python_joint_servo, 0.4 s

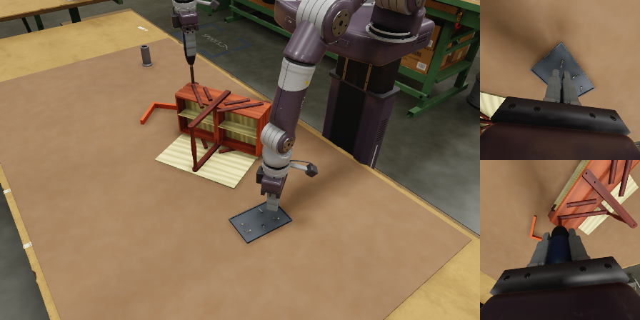R joints 16 32 9 117 0 22 1, 394 -284 303, -1 0 -100, 29 96 0, 34. L joints 4 65 39 61 0 16 -58, 455 215 57, -1 0 -100, 81 58 0, 8. Torso joints 873. Base. Camera 944 729 802, -45 -62 -64, -80 59 0
right.servo_j([0.281, 0.567, 0.161, 2.037, -0.005, 0.387, 0.009])
right.gripper.move(0.034)
left.servo_j([0.066, 1.126, 0.686, 1.056, 0.002, 0.275, -1.014])
left.gripper.move(0.008)
torso.move(0.873)
base.move(0.000, 0.000, 0.000)

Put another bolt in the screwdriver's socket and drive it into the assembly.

right.servo_j([0.281, 0.572, 0.163, 2.035, -0.006, 0.383, 0.011])
right.gripper.move(0.000)
left.servo_j([0.065, 1.126, 0.686, 1.056, 0.001, 0.276, -1.013])
left.gripper.move(0.009)
